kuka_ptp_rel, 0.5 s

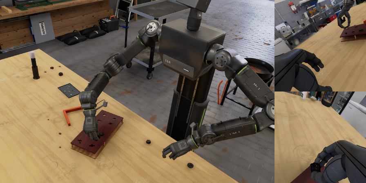R joints 37 28 -44 73 66 -59 -13, 558 -125 864, -22 16 -96, 78 63 -7, 17, tips 13 25 104, 20 55 105, 5 55 105, -8 34 52, -18 34 46. L joints 11 71 -48 119 48 -21 31, 407 215 901, 3 -33 -94, -90 40 -17, 42, tips 13 -12 104, 20 -66 105, 5 -67 106, -9 -34 55, -18 -33 50. Torso joints 817. Base. Camera 1133 597 1787, -63 -53 -57, -68 73 8

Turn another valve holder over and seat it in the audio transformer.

R: PTP_REL {A1 0.01, A2 -0.99, A3 -2.30, A4 -3.06, A5 -3.79, A6 6.59, A7 -10.37}
R: GRIP(2.4)
L: PTP_REL {A1 -3.62, A2 3.15, A3 4.86, A4 3.87, A5 -11.65, A6 -14.32, A7 10.31}
L: GRIP(41.8)
